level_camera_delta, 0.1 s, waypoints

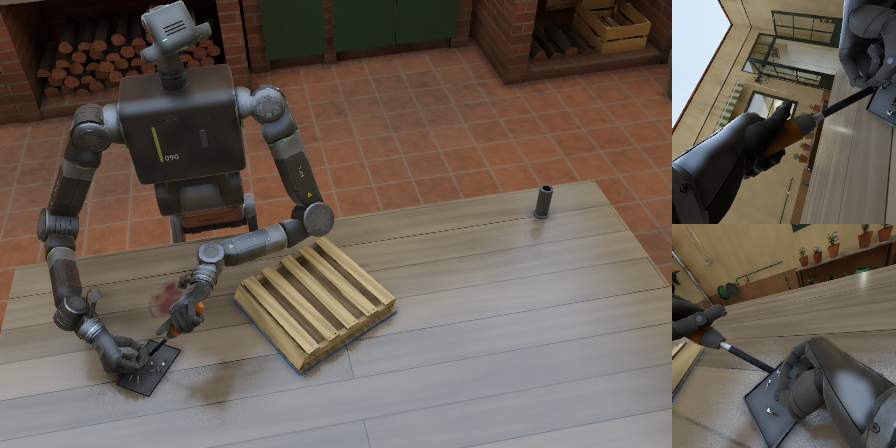R -528 1387 1010, 81 57 14, 16 0 -99, 0, tips 19 40 106, 20 50 107, 7 45 63, -10 43 56, -22 41 51. L -393 1283 985, 25 53 -81, 59 58 56, 0, tips 65 -96 78, 21 -31 77, 6 -28 64, -11 -28 60, -28 -41 71. Base. Camera 1415, -3 68 73, 100 4 0

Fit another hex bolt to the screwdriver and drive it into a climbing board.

R500500500t499505497i500496497m500500502r500500500l501500501 L498501503500500500500t500501502i500500495m500497495r499498497l500498499 B500500500
